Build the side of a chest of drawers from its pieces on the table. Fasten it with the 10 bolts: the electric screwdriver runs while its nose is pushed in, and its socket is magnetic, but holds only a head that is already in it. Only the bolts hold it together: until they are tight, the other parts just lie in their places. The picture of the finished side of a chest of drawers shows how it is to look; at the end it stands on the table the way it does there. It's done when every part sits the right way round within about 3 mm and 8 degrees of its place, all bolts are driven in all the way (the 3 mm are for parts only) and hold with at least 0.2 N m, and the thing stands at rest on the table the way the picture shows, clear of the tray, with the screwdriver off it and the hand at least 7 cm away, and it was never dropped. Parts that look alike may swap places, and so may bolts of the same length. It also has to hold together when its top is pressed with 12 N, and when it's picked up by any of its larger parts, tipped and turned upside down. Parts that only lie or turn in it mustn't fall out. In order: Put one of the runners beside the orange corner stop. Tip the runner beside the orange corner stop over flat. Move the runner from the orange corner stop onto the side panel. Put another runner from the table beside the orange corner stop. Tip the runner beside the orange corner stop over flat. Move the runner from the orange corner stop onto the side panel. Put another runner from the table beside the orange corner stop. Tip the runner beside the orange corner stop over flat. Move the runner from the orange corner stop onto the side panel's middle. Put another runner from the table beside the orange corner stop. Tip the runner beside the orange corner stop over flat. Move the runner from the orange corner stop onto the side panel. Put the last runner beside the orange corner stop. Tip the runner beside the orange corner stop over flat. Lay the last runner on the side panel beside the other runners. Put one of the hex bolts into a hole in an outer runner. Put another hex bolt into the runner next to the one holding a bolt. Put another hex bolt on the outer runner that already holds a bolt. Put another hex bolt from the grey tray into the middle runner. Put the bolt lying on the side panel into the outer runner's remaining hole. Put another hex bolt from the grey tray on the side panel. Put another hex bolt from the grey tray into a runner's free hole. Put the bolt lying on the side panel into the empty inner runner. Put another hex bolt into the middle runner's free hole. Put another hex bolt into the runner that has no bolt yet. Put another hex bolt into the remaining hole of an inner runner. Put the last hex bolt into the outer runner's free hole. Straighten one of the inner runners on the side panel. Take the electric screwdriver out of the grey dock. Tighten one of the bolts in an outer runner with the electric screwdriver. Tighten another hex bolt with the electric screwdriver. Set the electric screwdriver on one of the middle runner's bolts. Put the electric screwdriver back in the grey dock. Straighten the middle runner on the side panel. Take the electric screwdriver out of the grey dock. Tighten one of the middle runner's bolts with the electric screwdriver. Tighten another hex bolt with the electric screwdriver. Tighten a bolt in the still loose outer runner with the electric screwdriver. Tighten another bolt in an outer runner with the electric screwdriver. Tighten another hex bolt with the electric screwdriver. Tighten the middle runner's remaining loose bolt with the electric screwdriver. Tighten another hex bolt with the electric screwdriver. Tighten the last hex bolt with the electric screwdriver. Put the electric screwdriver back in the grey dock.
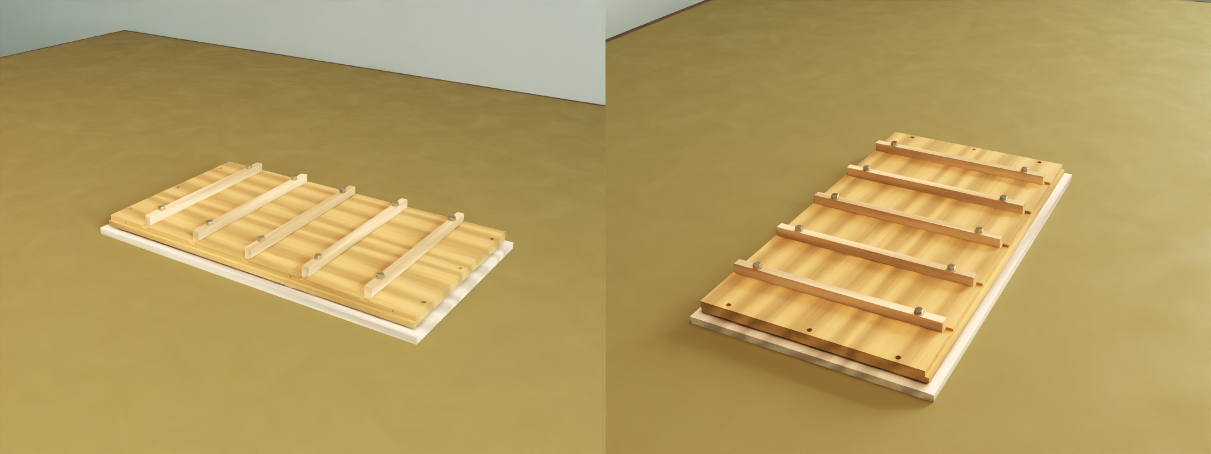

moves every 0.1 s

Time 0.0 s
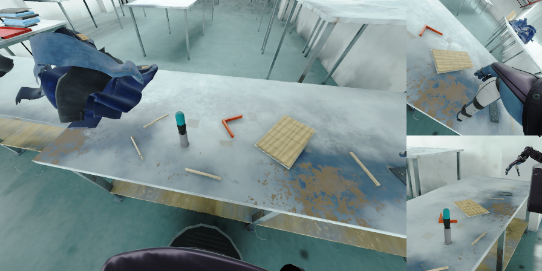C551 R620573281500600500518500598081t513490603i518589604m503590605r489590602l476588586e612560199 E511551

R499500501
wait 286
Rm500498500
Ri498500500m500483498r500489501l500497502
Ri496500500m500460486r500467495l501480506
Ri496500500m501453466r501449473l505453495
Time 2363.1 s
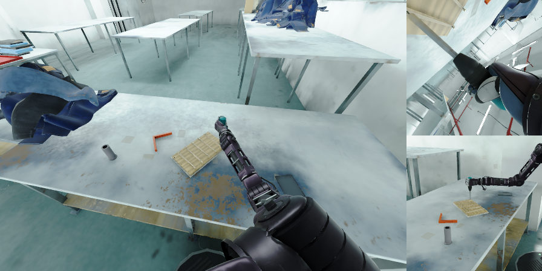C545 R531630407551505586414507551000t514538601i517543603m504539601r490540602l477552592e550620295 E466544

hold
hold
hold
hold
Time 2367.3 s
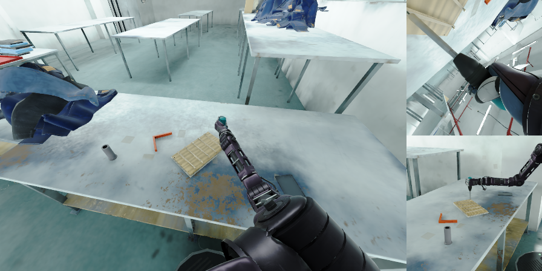C545 R531630407551505586414507551000t514538601i517544603m504539601r490540602l477552592e550620295 E466544

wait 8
Rr500499499
hold
hold
hold
hold
hold
R499501499
hold
hold
R499501500
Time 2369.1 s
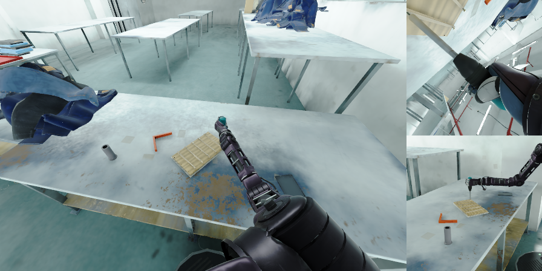C545 R531630407551505586414507551000t514538601i517544603m504539601r490539601l477552592e550620295 E466544

R499502500
hold
hold
Rl501499500
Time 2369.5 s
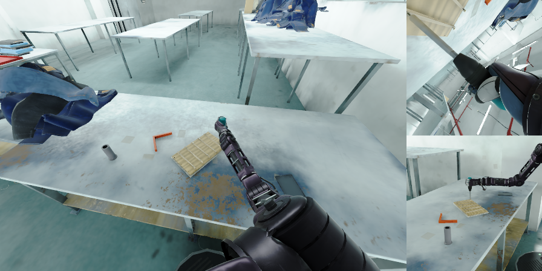C545 R531630407551505586414507551000t514538601i517543603m504539601r490539601l477552592e549620295 E466544

hold
hold
R499501499r500501501
hold
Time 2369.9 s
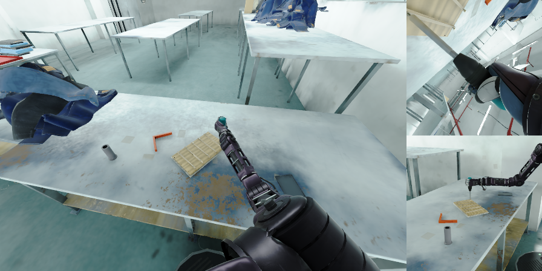C545 R531630407551505586414507551000t514538601i517543603m504539601r490540601l477552592e549620295 E466544

hold
Ri499481490
R499502500
hold
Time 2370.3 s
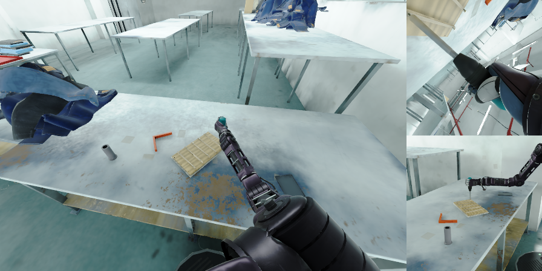C545 R531631407551505586414507551000t514538601i517544604m504539601r490540602l477552592e549620295 E466544

R499501499i499481489
hold
hold
Rr500499499
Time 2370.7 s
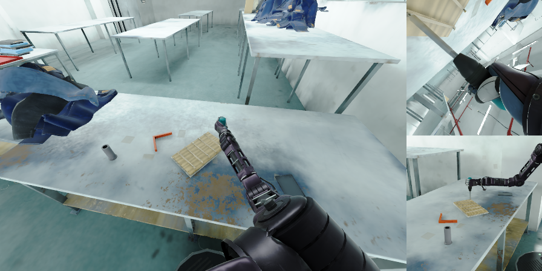C545 R531631407551505586414507551000t514538601i517544603m504539601r490540602l477552592e549620295 E466544

hold
hold
R499498499
R499496499
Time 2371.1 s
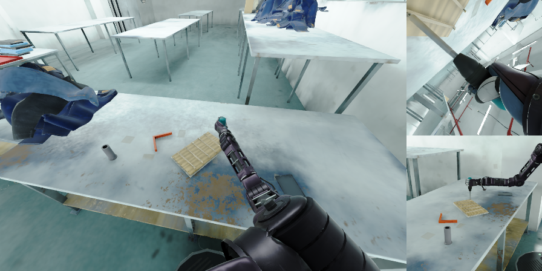C545 R531631407551505586414507551000t514538601i517544603m504539601r490539601l477552592e549620295 E466544

hold
Rt504520490r500498499l499499500
hold
Rr500499500l500499500
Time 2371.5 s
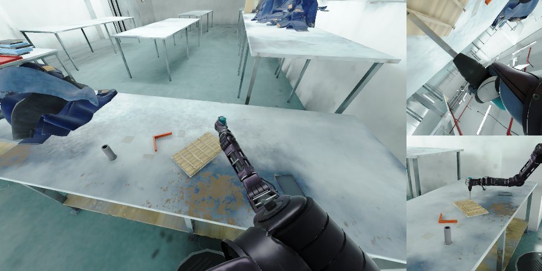C545 R531630407551505586414507551000t514538601i517544603m504539601r490538600l476552592e549620294 E466544

Rr500501501l501498500
Rr500502501
hold
hold
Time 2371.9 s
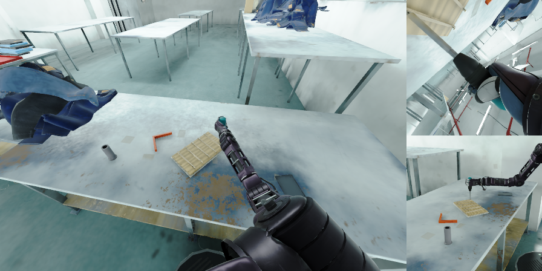C545 R531630407551504586414507551000t514538601i517544603m504539601r490540601l476552592e549620294 E466544

R499498499i499481489r501498499
hold
hold
Rt504519490l501498499
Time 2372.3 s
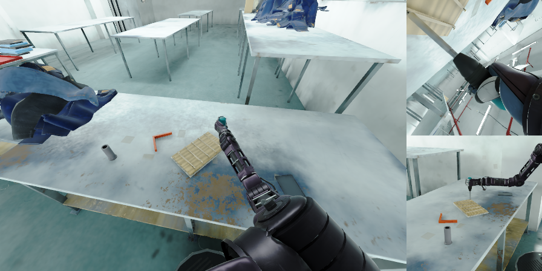C545 R531630407551504586414507551000t514538601i517544603m504539601r491538600l477552592e549620294 E466544

Rr499501500
hold
Rl501500500
Ri499480489r500499500l499500500
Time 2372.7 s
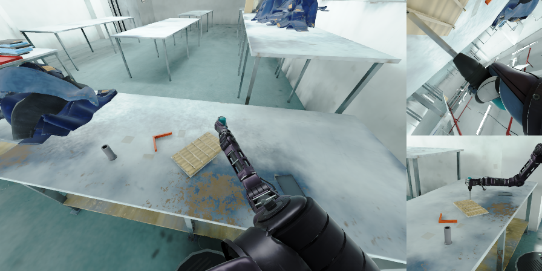C545 R531630407551504586414507551000t514538601i517544603m504539601r490539600l477551591e549620294 E466544

Rl499500500
Rt504519491l501500500
Rr500501500l501499500
Rr500501501l501499500
Rl500499500
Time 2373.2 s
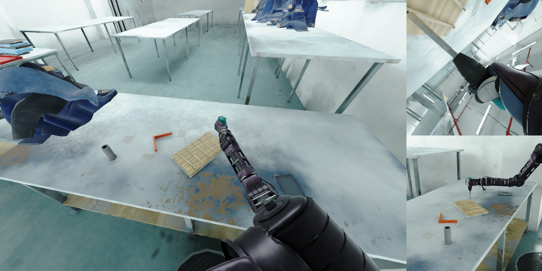C545 R531630407551504586414507551000t514538601i517544603m504539601r490540601l477552592e549621294 E466544

Rr500499500
Ri499481489r500500499
Rr500501500l501499500
Rr500501500
Rr500499500
Rl499499500
Rl500499500
hold
Rr500501501l501498500
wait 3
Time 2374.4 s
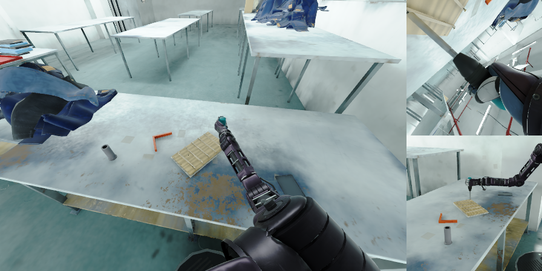C545 R531630407551504586414507551000t514538601i517543603m504539601r490540602l477552592e549620294 E466544

hold
hold
hold
hold
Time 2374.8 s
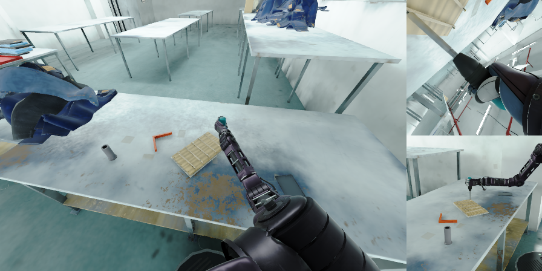C545 R531630407551504586414507551000t514538601i517543603m504539601r490540602l477552592e549620294 E466544

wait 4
Rr500500499
hold
Rr500499499
Rr500498499l499498500
hold
Rl501498499
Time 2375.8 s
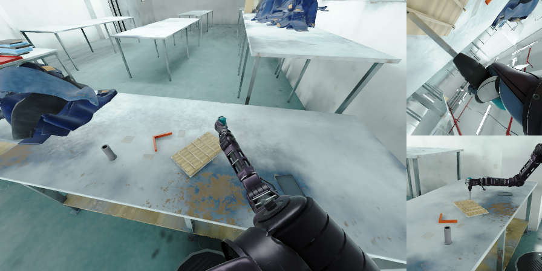C545 R531630407551504586414507551000t514538601i517543603m504539601r490538600l476551592e549620294 E466544

Rr500501501l502497499
Rr500502501l501498500
Rl501500500
Rr500500501
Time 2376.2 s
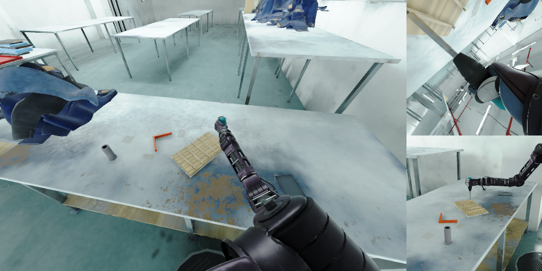C545 R531630407551504586414507551000t514538601i517544603m504539601r490540601l477552592e549620294 E466544

Rr500498499l500499500
Rr500499500l500499500
Rr500501500
Rr500502501
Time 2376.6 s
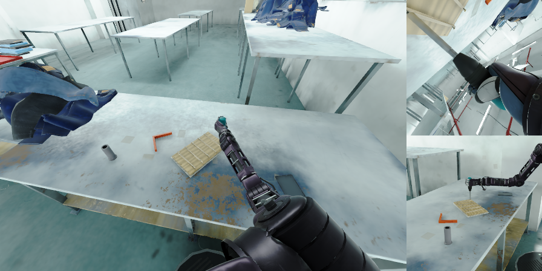C545 R531630407551504586414507551000t514538601i517543603m504539601r490539601l477552592e549620294 E466544

hold
Rr500499499
hold
hold
hold
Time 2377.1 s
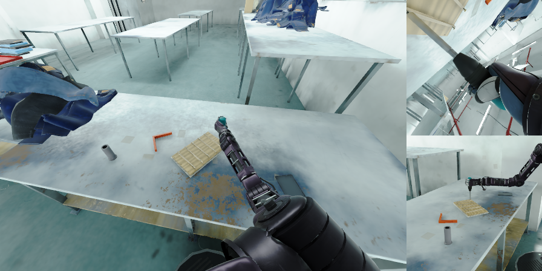C545 R531630407551504586414507551000t514538601i517544603m504539601r490539600l477552592e549620294 E466544

hold
hold
hold
hold
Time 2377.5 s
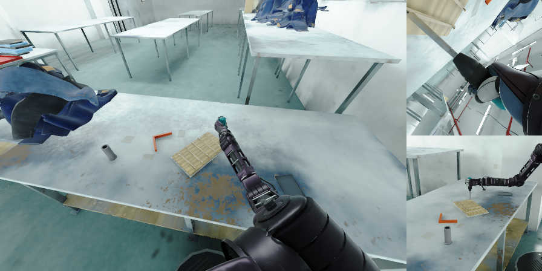C545 R531630407551504586414507551000t514538601i517544603m504539601r490539600l477552592e549620294 E466544

Rr500500501
hold
hold
Rr500502500
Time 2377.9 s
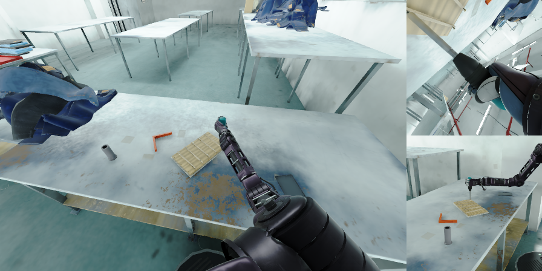C545 R531630407551504586414507551000t514538601i517544603m504539601r490539601l477552592e549620294 E466544

hold
R500501499r500501500
R499503499r501498499l500499500
R499505498
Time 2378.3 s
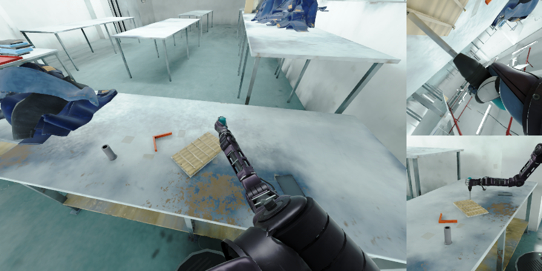C545 R531631407551504586414507550000t514538601i517543603m504539601r490540601l477552592e549621294 E466544

R499505499r500498499
Rl501498500
hold
hold
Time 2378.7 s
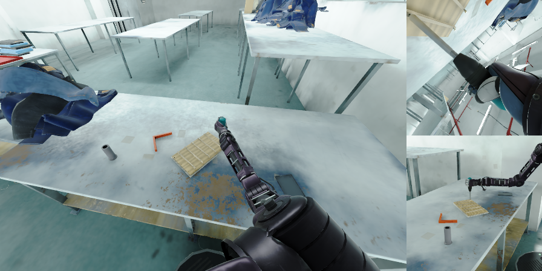C545 R531631408551505586414507550000t513538601i517543603m504539601r490539600l477552592e548621295 E466544

hold
Rr500500501
R499503499
hold
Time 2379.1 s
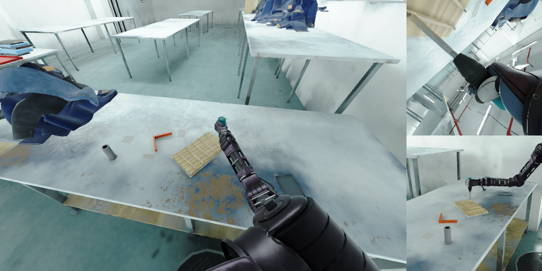C545 R531631408551505586414507550000t513538601i517543603m504539601r490539601l477552592e548621295 E466544

Rr500502500
hold
Rr500501500
R499503499r500498499
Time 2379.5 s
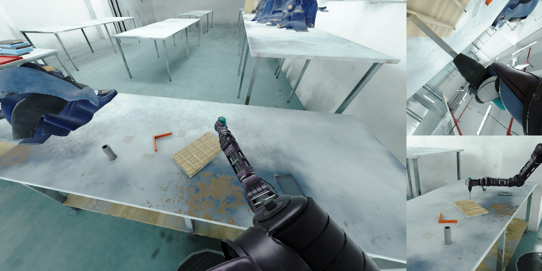C545 R531631408551505586414507550000t513538601i517543603m504539601r490541601l477552592e548621295 E466544

hold
hold
hold
hold
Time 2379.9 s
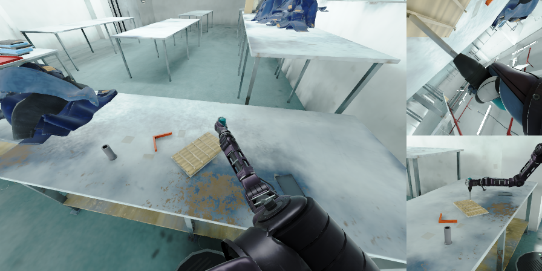C545 R531631408551505586414507550000t513538601i517543603m504539601r490539600l477552592e548621295 E466544

R499503499
Rt505520490l502497499
Rr500500501
Rl502498499
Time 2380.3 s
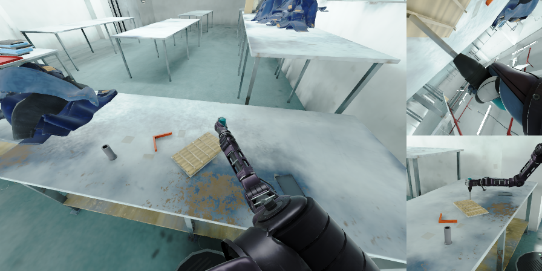C545 R531632408551505586414507550000t514538601i517543603m504539601r490539601l477551591e548621295 E466544

Rr500501501l501500500
R499503499r500502501
hold
Rr500500499
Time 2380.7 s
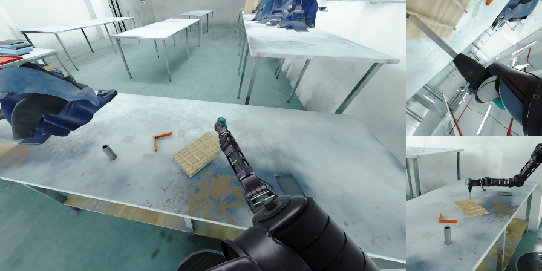C545 R531632408551505586414507550000t514538601i517543603m504539601r490540602l477552592e548621295 E466544

Rr500499499
Rr500498499
hold
R499503499
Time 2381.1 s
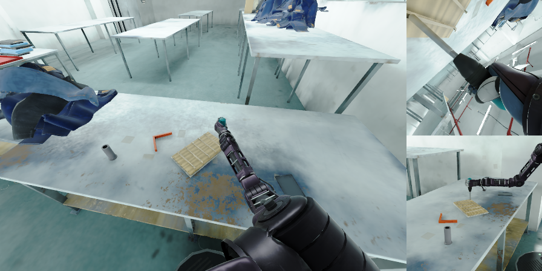C545 R531632408551505586414507550000t514538601i517543603m504539601r490539601l477552592e548621294 E466544

Rt506520491r500501500
hold
Rt506520490
Rr500499500
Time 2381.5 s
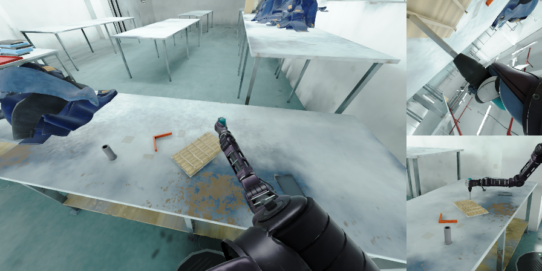C545 R531632408550505586414507550000t514537601i517543603m504539601r490540601l477552592e548621295 E466544

Rt505520490l499499500
Rl500499500
hold
Rr500501500l502498500
R499500499
R500499500500501501500
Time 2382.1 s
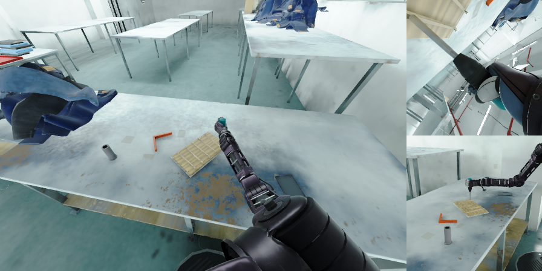C545 R531632408551505586414507550000t514538601i517543603m504539601r490539601l477552592e548621295 E466544

R501499503498500502500r500499500
R502501506495500503500l500498499
R504502508493500505500
R505503509492500506500
